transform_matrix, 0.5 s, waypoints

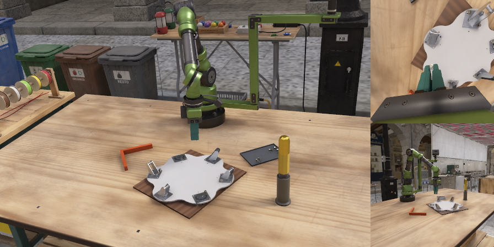R 343 88 119, 2 -5 -100, 90 43 0, 8. Camera 1437 589 783, -80 -39 -45, -39 92 -10
matrix: -0.427 0.904 0.023 0.343 0.903 0.427 -0.051 0.088 -0.056 -0.001 -0.998 0.119; gripper: 0.008

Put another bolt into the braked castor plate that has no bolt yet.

matrix: -0.741 0.646 -0.182 0.383 0.628 0.763 0.151 0.013 0.236 -0.003 -0.972 0.075; gripper: 0.006
